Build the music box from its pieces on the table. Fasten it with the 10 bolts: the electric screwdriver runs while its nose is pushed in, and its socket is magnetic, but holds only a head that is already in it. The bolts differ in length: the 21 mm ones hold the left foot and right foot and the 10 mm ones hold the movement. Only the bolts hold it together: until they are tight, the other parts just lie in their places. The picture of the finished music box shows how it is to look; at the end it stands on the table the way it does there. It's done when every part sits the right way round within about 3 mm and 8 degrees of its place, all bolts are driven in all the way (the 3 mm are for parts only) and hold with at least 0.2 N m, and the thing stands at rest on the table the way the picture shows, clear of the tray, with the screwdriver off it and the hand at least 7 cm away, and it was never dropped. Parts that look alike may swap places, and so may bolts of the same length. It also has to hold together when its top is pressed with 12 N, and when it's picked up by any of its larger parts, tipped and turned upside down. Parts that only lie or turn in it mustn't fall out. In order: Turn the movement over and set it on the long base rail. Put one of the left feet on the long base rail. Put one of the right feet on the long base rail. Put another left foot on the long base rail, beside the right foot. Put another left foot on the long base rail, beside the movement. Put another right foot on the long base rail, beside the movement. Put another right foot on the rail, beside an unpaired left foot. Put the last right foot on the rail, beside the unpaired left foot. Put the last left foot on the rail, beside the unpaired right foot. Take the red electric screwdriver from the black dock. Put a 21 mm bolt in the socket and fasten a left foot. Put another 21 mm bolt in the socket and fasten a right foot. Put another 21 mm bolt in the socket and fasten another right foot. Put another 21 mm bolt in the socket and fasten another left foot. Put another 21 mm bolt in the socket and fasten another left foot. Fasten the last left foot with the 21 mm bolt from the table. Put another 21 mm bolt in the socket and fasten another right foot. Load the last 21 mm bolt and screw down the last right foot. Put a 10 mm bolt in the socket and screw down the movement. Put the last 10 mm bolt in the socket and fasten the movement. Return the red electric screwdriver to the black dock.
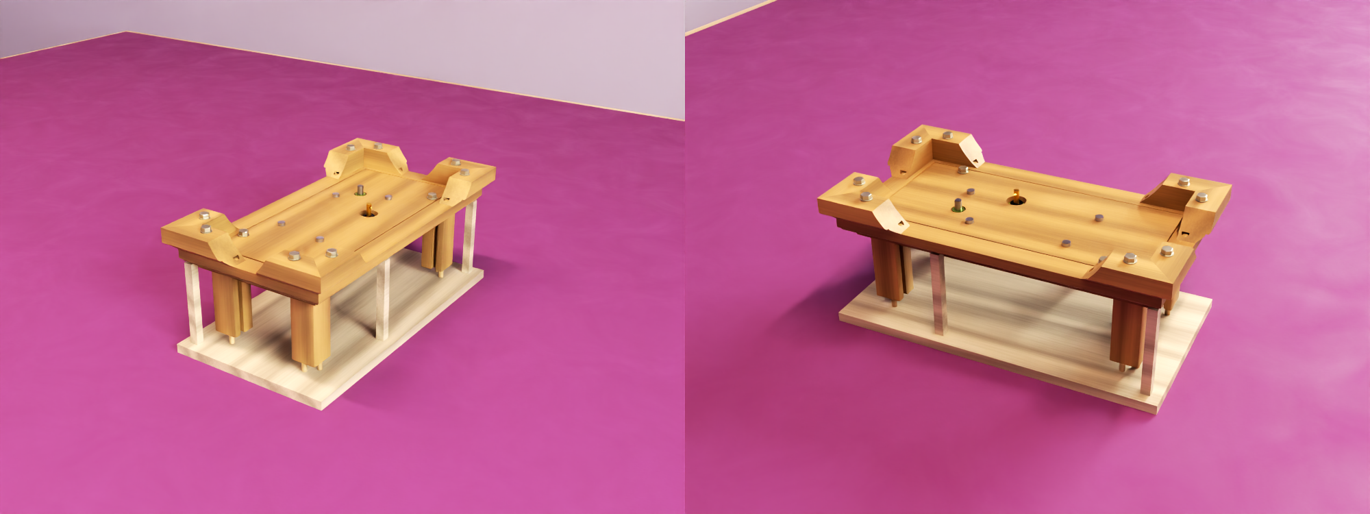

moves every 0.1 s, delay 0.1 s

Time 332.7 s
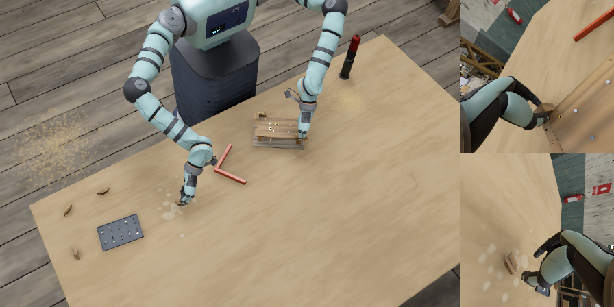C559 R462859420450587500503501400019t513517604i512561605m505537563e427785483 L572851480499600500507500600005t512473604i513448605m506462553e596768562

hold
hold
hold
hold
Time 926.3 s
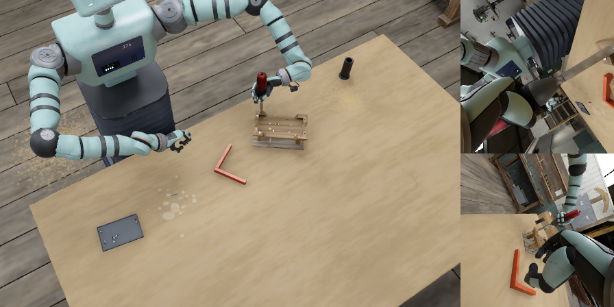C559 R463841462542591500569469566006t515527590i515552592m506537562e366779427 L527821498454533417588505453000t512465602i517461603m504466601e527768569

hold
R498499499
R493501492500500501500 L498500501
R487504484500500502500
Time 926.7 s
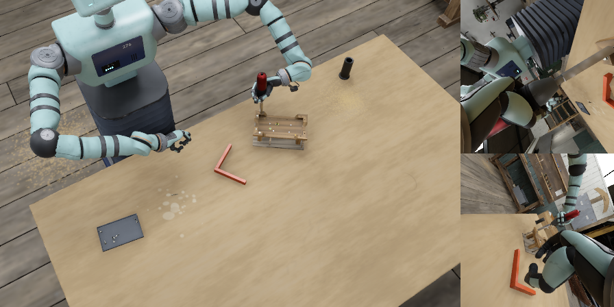C559 R463841461542591500569469566006t515527590i515552592m506537562e365780427 L527821498454532417588505453000t512465602i517461603m504466601e527768569

R481506473500499503500 Lt508479490
R476507465500499505500
R474507462500499506500
R473506462499499507500 L499500501
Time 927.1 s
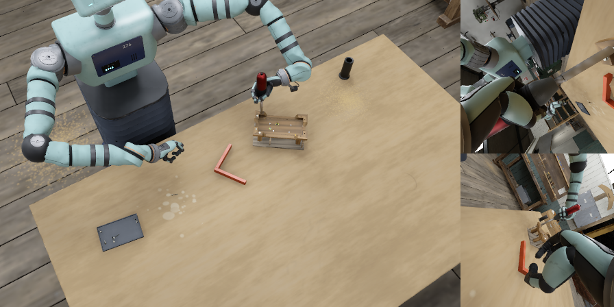C559 R455844450537593500570473566006t515527590i515552592m506537562e356786426 L527821498454533417588505453000t512465602i517461603m504466601e527768569

R473506462499500507500
R474505460500500507500
R474506459500499508500
R474507458499499508500
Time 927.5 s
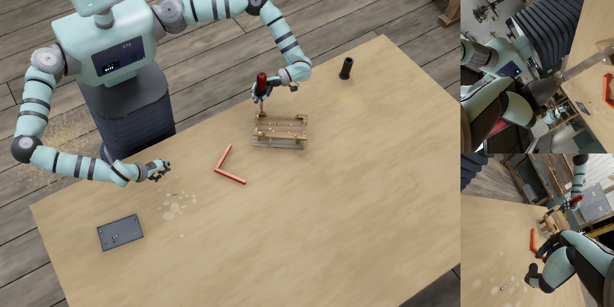C559 R443847432527596500571480567006t515527590i515552592m506537562e348787426 L527821498454533417588504453000t512465602i517461603m504466601e527768569

R475508459499499508500 L499501500
R475510462499499509500
R475514463499499510500 L499500501
R475518464499499510500
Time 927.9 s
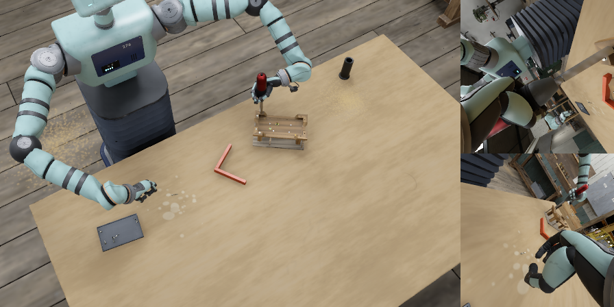C559 R431852414515599500572489569006t515526590i515552592m506537562e348786426 L527821498454533417588505453000t512465602i517461603m504466601e527768568

R479523469499499510500
R484526477499499509500 L499500501
R491524489498499506500
R497518498 L499500501
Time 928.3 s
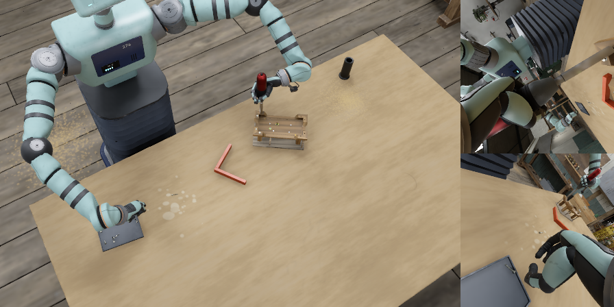C559 R421862401501600501572499570006t515526590i515552592m506537562e356791427 L527821498454533417588505453000t512465602i517461603m504466601e527768568

R499509501
hold
R500499501 L499500501
hold
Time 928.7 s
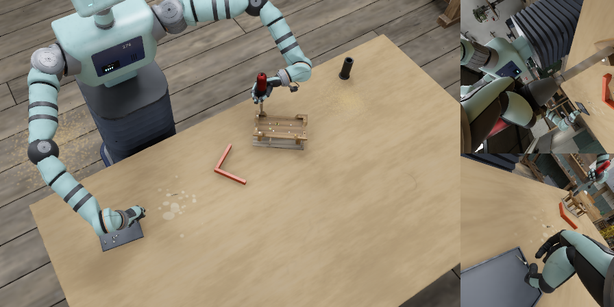C559 R421867400499600499571501570006t515526590i515552592m506537562e358793428 L527821498454533417588505453000t512465602i517461603m504466601e527768568

hold
hold
L499500501
hold
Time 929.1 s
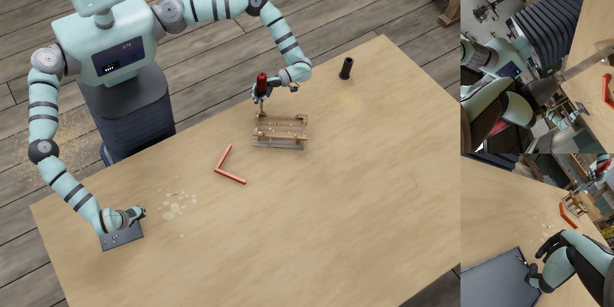C559 R421867400499600499571501570006t515526590i515552592m506537562e358793428 L527821498454533417588505453000t512465602i517461603m504466601e527769568

hold
hold
hold
hold
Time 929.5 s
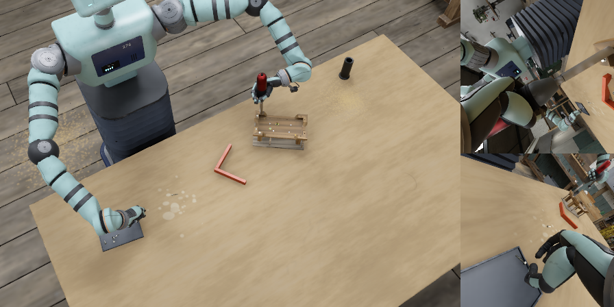C559 R421867400499600499571502570006t515526590i515552592m506537562e358793428 L527822498454533417588505453000t512465602i517461603m504466601e527769568

L498500501
hold
hold
hold
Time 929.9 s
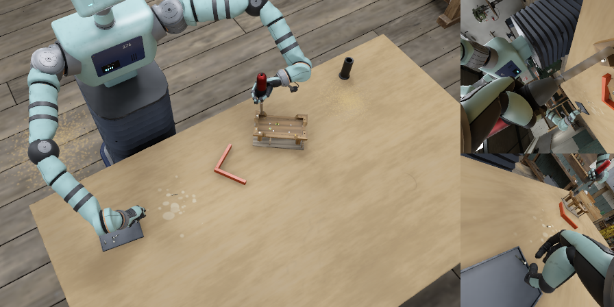C559 R421867400499600499571502570006t515526590i515552592m506537562e358793428 L527822498454532417588505453000t512465602i517461603m504466601e527769568

L499500500
hold
L499500501
hold
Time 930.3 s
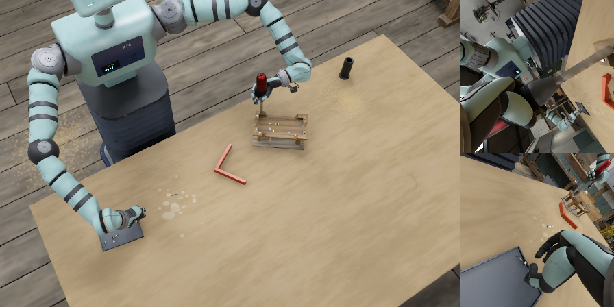C559 R421867400499600499571501570006t515526590i515552592m506537562e358793428 L527822498454533417588505453000t512465602i517461603m504466601e527769568

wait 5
L499500501
hold
Lt507483493i498519488m500501500
L499499501t506490497i499514492m500498501
L499498501t505494499i499509496m500497502
Lt504497500i499506498m500496502
Lt503498500i500504499m500496502
Lt501499500i500503499m500496502
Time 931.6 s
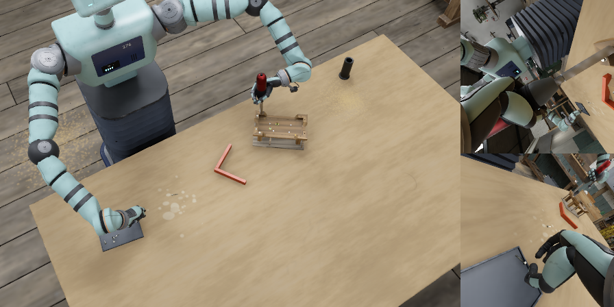C559 R421867400499600499571502570006t515526590i515552592m506537562e358793428 L527822498454533417588505453000t513467603i517459604m504464602e527769568

Lt501500500i500503499
Li500502499m500498501
hold
Lt501499501i500501500
L499499501500500499500
L499500501501501497500t501499500i500501500
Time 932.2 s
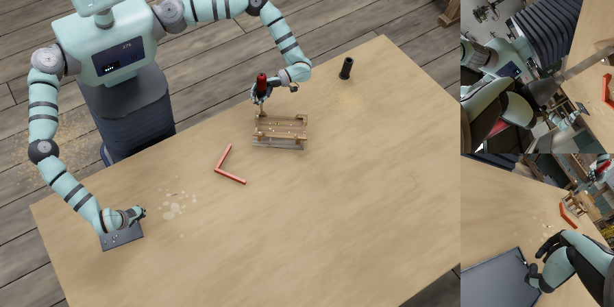C559 R421867400499600499571502570006t515526590i515552592m506537562e358793428 L527822498454533417588504453000t513471604i517458604m504459604e527769568

L499500502502501495500m500499500
L500501502503501493500
L500500502503502493500
L499500501503502493500
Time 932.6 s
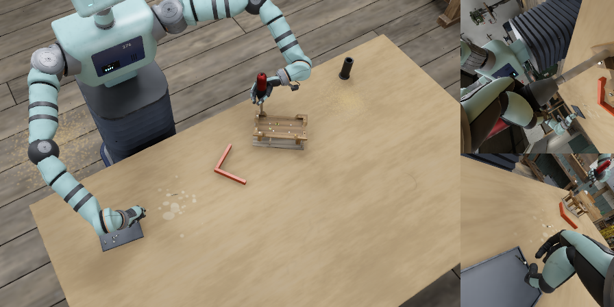C559 R421867400499600499571501570006t515526590i515552592m506537562e358793428 L528822499456538419588499452002t513472604i518456605m504459604e526767569

L499501501503502493500t499499500
L500500502504502493500
L500499502503501494500
L500499502
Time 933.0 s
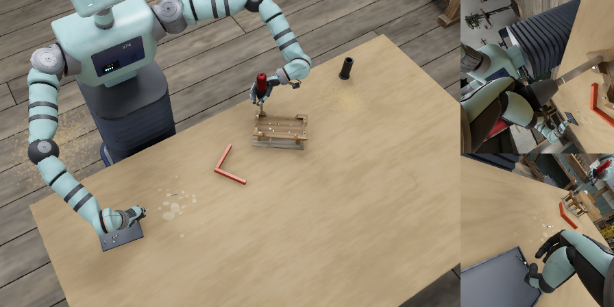C559 R421867400499600499571501570006t515526590i515552592m506537562e358793428 L527823499457547423586494449003t513472604i518455605m504458604e526765570

L500499501
hold
hold
Lt500494498i500505498m500501500
Lt501483494i499512495m500504498
